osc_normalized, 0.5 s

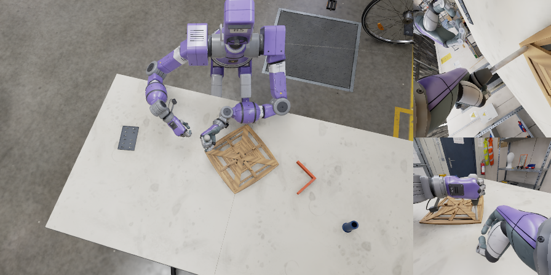R 423 -240 82, -19 54 -82, 94 34 0, 0, tips 18 36 107, 18 58 108, 6 43 74, -10 40 66. L 577 -134 147, 99 8 -9, -8 100 5, 0, tips 36 -63 103, 20 -36 69, 5 -35 69, -9 -32 63. Base. Camera 1170 -88 1689, -40 -4 -92, -1 100 -3

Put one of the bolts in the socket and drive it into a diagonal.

[0.000, 0.000, 0.000, 0.000, 0.000, 0.000, 1.00, 0.000, 0.000, 0.000, 0.000, 0.000, 0.000, 0.000, 0.000, 0.000, 0.000, 0.000, 0.000, 0.000, 0.000, 0.000, 0.000, 0.000, 0.000, 1.00, 0.000, 0.000, 0.000, 0.000, 0.000, 0.000, 0.007, 0.006, 0.000, 0.000, 0.000, 0.000, 0.000, 0.000, 0.000]
